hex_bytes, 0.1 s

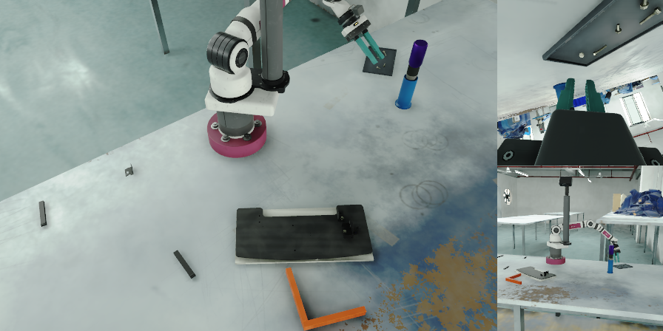R 369 805 1130, 56 58 -60, 83 -35 43, 15. Camera 857, -5 76 65, 100 6 0

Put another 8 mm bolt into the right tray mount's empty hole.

81B8147DF75A79367ECF9
